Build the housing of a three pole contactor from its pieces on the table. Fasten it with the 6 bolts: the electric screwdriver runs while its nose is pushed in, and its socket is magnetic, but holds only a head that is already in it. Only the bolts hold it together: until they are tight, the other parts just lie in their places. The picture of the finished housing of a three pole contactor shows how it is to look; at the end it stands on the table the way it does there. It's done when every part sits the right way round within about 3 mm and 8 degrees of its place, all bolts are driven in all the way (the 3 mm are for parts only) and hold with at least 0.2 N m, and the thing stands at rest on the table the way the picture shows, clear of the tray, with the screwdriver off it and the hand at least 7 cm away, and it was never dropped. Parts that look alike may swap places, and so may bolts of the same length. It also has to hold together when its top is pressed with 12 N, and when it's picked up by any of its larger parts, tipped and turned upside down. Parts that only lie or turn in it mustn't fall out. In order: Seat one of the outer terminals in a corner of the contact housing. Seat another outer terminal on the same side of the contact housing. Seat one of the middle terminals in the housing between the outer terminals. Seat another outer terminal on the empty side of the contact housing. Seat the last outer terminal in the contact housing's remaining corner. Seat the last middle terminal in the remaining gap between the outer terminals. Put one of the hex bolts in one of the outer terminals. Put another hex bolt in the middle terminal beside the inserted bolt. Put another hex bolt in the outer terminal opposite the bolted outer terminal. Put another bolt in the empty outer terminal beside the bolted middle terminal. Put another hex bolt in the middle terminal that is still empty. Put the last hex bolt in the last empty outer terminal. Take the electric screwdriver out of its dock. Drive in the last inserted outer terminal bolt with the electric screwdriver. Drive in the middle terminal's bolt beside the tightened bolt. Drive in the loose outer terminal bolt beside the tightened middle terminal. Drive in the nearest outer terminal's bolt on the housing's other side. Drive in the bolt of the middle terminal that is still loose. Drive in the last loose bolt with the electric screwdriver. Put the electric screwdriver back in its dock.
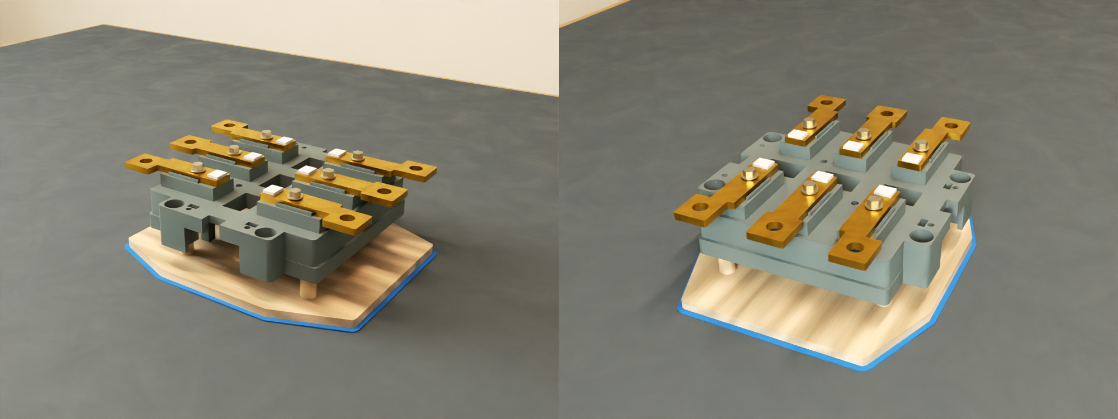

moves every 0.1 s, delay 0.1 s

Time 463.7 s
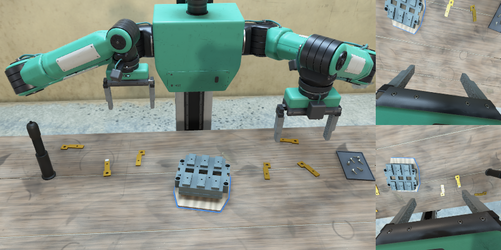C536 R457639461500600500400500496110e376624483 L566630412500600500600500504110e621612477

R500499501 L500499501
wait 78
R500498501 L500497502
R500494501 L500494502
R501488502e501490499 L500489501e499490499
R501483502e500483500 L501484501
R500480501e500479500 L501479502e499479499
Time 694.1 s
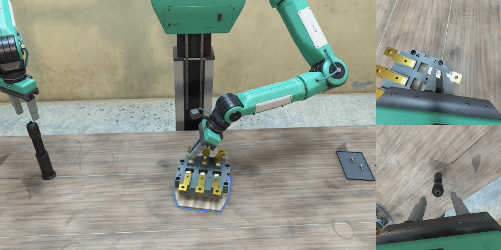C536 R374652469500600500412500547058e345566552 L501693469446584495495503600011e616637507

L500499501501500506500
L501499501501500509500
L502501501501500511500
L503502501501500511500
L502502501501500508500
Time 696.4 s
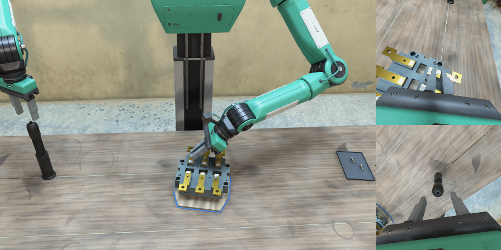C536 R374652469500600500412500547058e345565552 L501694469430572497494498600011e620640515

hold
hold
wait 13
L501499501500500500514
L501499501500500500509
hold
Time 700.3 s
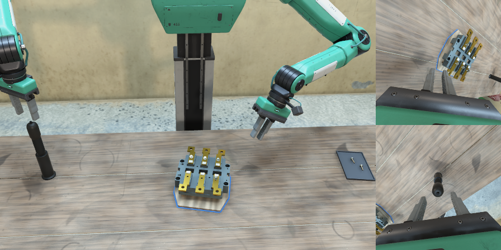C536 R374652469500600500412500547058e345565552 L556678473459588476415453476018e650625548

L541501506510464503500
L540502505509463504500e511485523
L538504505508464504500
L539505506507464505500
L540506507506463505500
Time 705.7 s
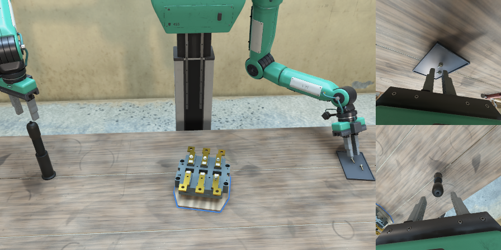C536 R374652469500600500412500547058e345565551 L649708484519583448594499533018e575664581

L502509501499515501500
L501509501499511500500
L500509501
L501508501
L500504501
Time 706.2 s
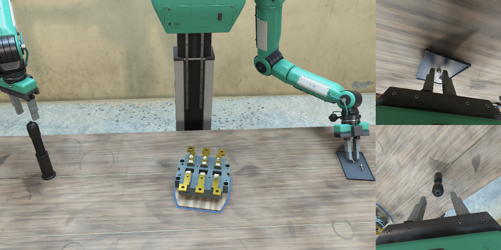C536 R374652469500600500412500547058e345565551 L650713484508583444599500514018e585662585

L500501501
L500501501
L500501501500500500482
hold
hold
hold
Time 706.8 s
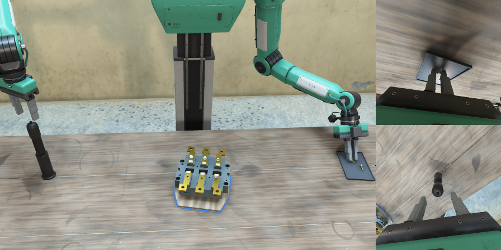C536 R374652469500600500412500547058e345565551 L649714484508583444599500514011e585663585

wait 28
L500497501501501500500
L498491500501502500500
L493481498501506497500
L486472496503514494500
L480469495505522490500
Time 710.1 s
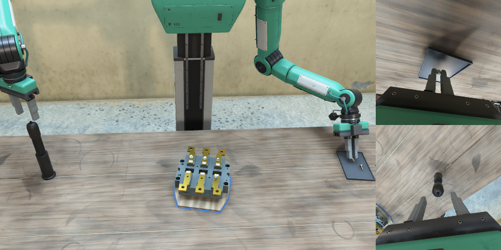C536 R374652469500600500412500547058e345565551 L648710484507583445599498510011e585662586

L476471492505529488500
L472476491505533487500e534488513
L469478491505535487500
L467480491505535487500
L467481490504535487500
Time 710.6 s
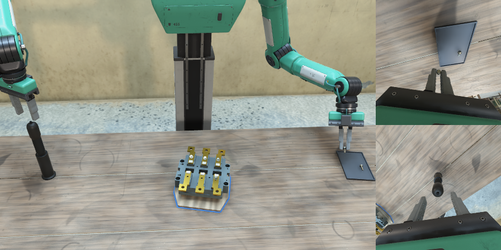C536 R374652469500600500412500547058e345566551 L635696480500587451589478460011e599657592

L466483491503535488500
L464485491503536489500
L463486491502536490500
L465486491501536490500e535485484
L466486491500536491500
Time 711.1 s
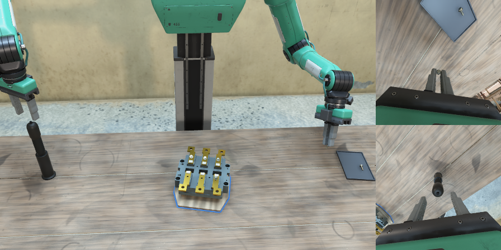C536 R374652469500600500412500547058e345566551 L616688475491591460541467415011e616651589

L466487491500536492500
L465488490499537492500
L464489489499537493500
L463490489498536494500
L462490489497536494500
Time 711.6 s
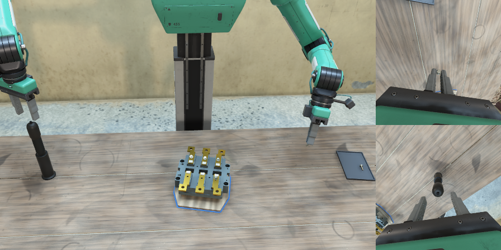C536 R374652469500600500412500547058e345565551 L599682470483593468481465408011e631644576

L462491490497537495500
L462491489496537495500
L463492489496536496500
L463493489495537497500
L463494489494537498500
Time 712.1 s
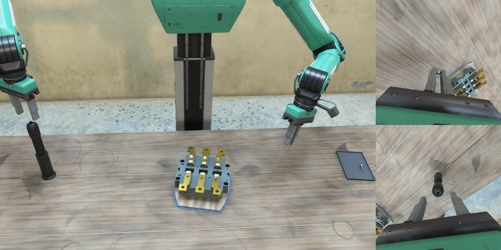C536 R374652469500600500412500547058e345565552 L577677464474594478421467448011e636642556

L463495490493537499500
L463496490493536499500
L464496491493536500500
L464497491492536500500e485503468
L464498490491536501500
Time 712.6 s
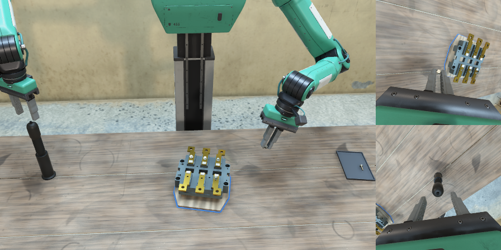C536 R374652469500600500412500547058e345565552 L558675458466593488406467512011e632641538

L463498489491536502500
L464499488490536503500
L463500489489536503500
L463501489489536504500
L462502490488535505500
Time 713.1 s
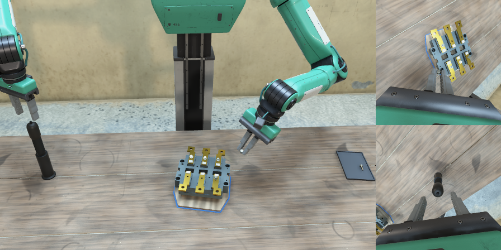C536 R374652469500600500412500547058e345565552 L538675453458591498436472571011e623641522

L463504492488534505500e476501477
L465507493487534506500
L466511492487534507500
L470515492488531507500
L476518493489526506500
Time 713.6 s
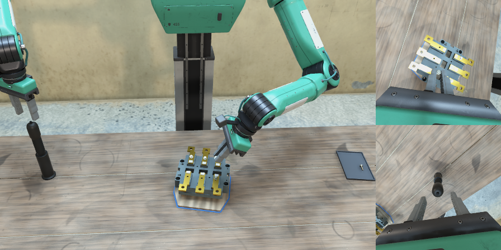C536 R374652469500600500412500547058e345565552 L518679448451587508494488599011e611641509

L483520496491519505500
L488521498495511503500
L493518499497505501500
L497513499
L499507500
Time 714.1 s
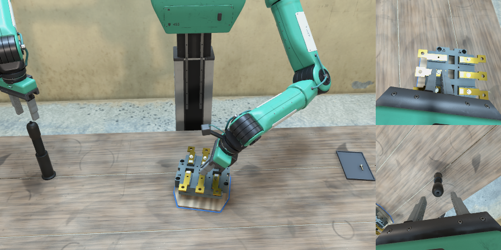C536 R374652469500600500412500547058e345565552 L509690445448584513525501597011e603642505

L501503501
hold
hold
hold
hold
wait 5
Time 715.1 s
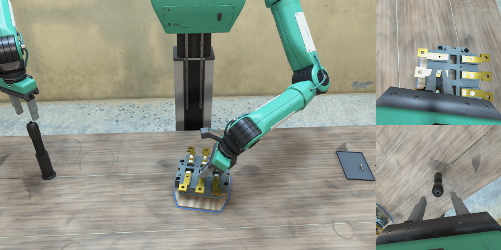C536 R374652469500600500412500547058e345565552 L509692445448585512525501597011e602643505

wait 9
L501500501
L501502502
L500504502
L500504502
L501502501
hold
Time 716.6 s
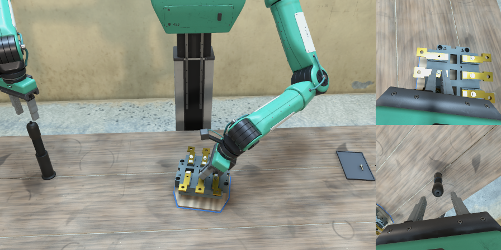C536 R374652469500600500412500547058e345565552 L509693445448585512525501597011e602643506

L501501501
L500501501
L499500501
hold
L499499501500500501500
L499499502500500503500
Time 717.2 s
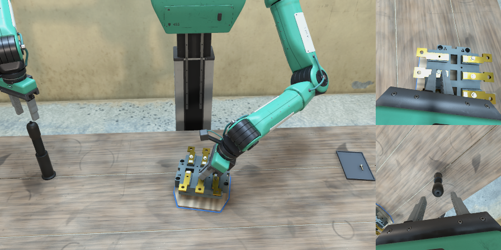C536 R374652469500600500412500547058e345565552 L508694445448585512525501597011e602643506

L499499502501500505500
L499500501501500508500
L500501501502500510500
L501501501502500511500
L501500501501500510500
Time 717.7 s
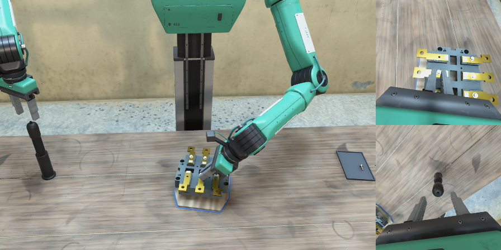C536 R374652469500600500412500547058e345565552 L509694445439578514524502597011e602644508

L501499501500500508500
L501499501
hold
hold
hold
hold
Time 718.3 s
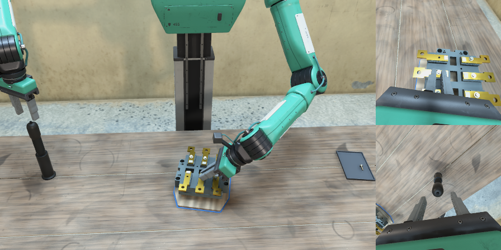C536 R374652469500600500412500547058e345565552 L509694445432572515524503597011e603646511

Le514483484
hold
hold
hold
hold
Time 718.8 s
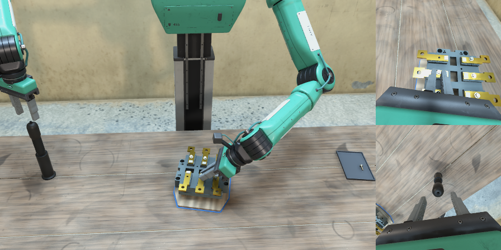C536 R374652469500600500412500547058e345565552 L509694445432572515524503597011e607642507

hold
hold
hold
hold
hold
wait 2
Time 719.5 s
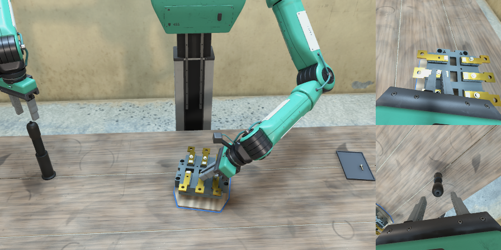C536 R374652469500600500412500547058e345565552 L509694445432572515524503597011e607642507

hold
hold
hold
hold
hold
L501499501500500501514
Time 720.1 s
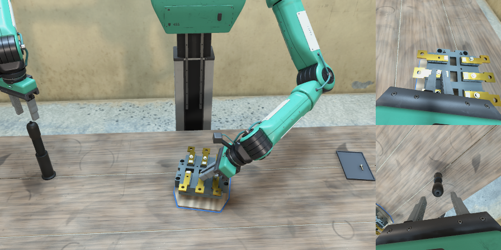C536 R374652469500600500412500547058e345565552 L509694445432572515524503597011e607642507

L501499501500500501509
hold
hold
hold
L502496501
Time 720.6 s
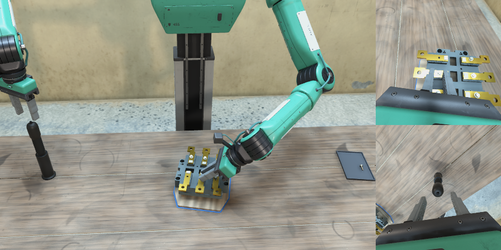C536 R374652469500600500412500547058e345565552 L509694445431571515524503597020e607642507

L503492501
L509483501502497499500
L517474503505493498500
L526471505509486496500
L533475507514478494500
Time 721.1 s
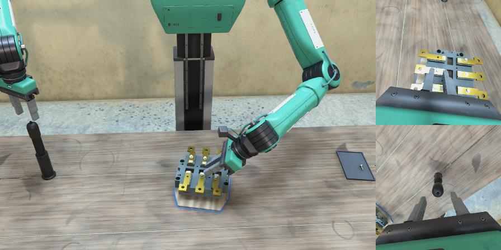C536 R374652469500600500412500547058e345565552 L514686446432572513517498598020e611640507

L537482508518473493500
L540486508519470494495
L540490509519469494500
L541491509518468495500
L541494509518467495500
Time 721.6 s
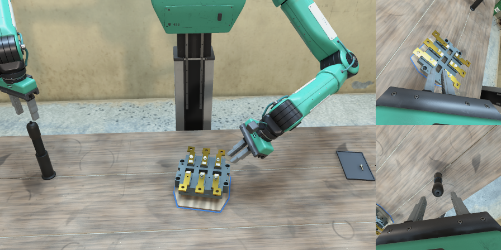C536 R374652469500600500412500547058e345565552 L533678449437578503466469589015e628634516

L542497508518467496500
L542499508517467497500
L543500509517467498500
L543501510516467499500
L544502510515466499500
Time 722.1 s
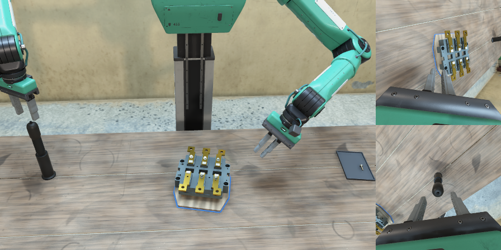C536 R374652469500600500412500547058e345565552 L555677453444582492423451540015e642628529

L545502510515465500500
L545503510514465501500
L544503510514466502500
L543504510513466502500
L543504509512465503500
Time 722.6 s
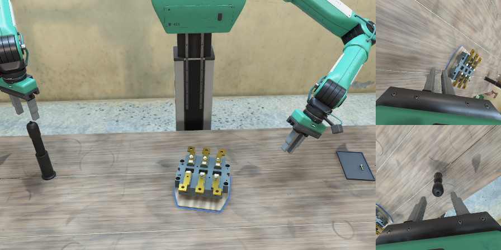C536 R374652469500600500412500547058e345565552 L578679457451585481419448475015e653618544

L543504510512464504500
L543504510511464505500
L543505510510465505500
L542506510510465506500
L540507510510465507500
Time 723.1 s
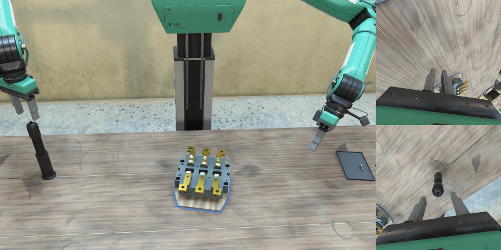C536 R374652469500600500412500547058e345565552 L601682462461587470457454423015e661607557

L540509511509464508500
L541510511508464508500
L541510511507465509500
L539510509506465510500
L540512510506465510500
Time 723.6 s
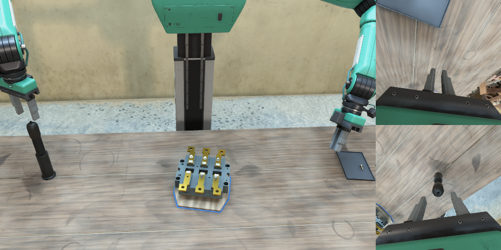C536 R374652469500600500412500547058e345565552 L622687467470587461520465408015e666595565

L541514510505465511500
L541516511504465511500
L539518512503465512500e499500511
L537519512503466513500
L534521512502467513500
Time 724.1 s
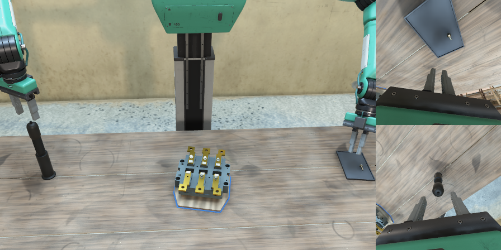C536 R375651469500600500412500547058e345565552 L642695472480585451577483438015e667590569

L529521509501471511500
L523521507501477509500
L516519505500485506500
L511516503500492503500
L506511501500497501500
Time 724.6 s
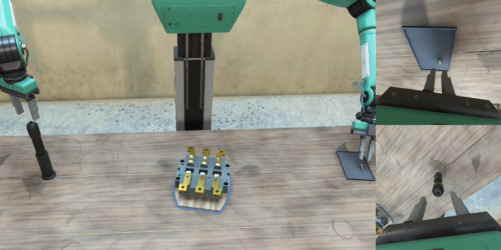C536 R375651469500600500412500547058e345565551 L655706475487583446597499475015e664598574

L503506501500499500500
L501503502
hold
hold
hold
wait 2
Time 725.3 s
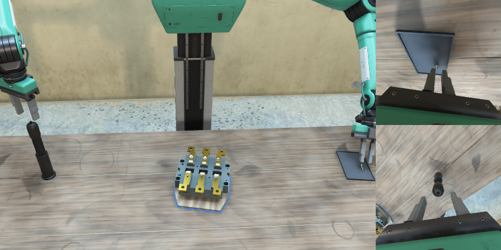C536 R375652469500600500412500547058e345565551 L656709475487583446597499476015e662602575

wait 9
L499500501
L498501501500497500500
L496502500500493501500e496509505
L495505499499491501500e488522513
L496508500499490500500e479536521
L498509501499493500500e479534518
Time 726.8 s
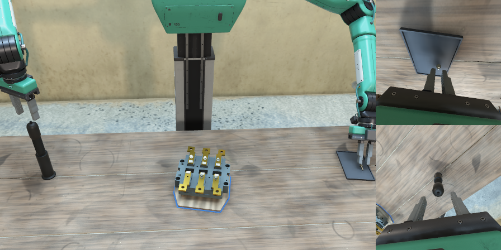C536 R375651469500600500412500547058e345565551 L654710475492583445599500486015e660606577

L500509502e485524510
L501506501
Le493510503
hold
L500500501
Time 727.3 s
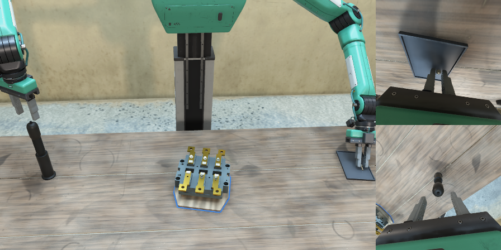C536 R375652469500600500412500547058e345565551 L654714475494583444599500490015e653617583

hold
L500500500500499500485
hold
L500500501500500500500
L500500501
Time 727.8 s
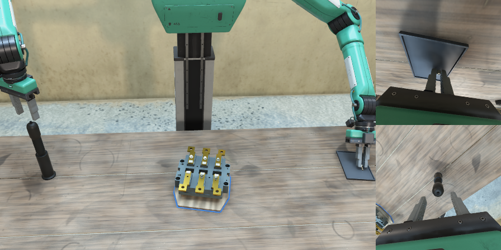C536 R374652469500600500412500547058e345565551 L654714475495583444600500491011e653618584

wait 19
L499497501
L497492500500501499500e497504505
L492483499501505497500e495505509
L483473498501513494500e495502511
L476467498502521490500e497500508
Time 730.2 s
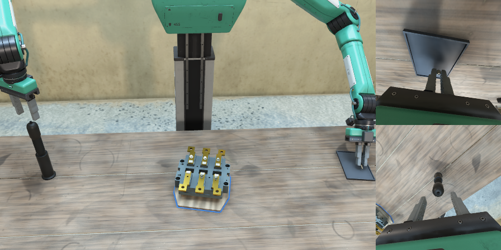C536 R375652469500600500412500547058e345566551 L653711475495583445599498488011e652619586

L471469497503527487500e498502504
L467473495503532486500e506494494
L465476492502534486500
L464478491502535486500
L463481492502535487500
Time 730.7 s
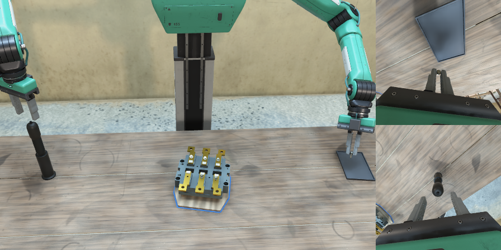C536 R374651469500600500412500547058e345565551 L637696472489587453579479442011e654616585

L462482493501535488500
L461483495501535489500e511487473
L461483495500536490500
L462484494500536490500
L461486493499536491500
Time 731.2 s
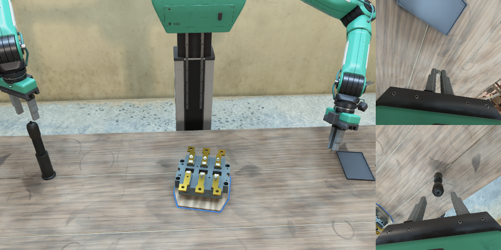C536 R374651469500600500412500547058e345565551 L618687469482592464522468408011e660609571

L460485492499536492500
L459486492498536493500
L459489493498536494500
L458492493497537495500
L459493493497537496500
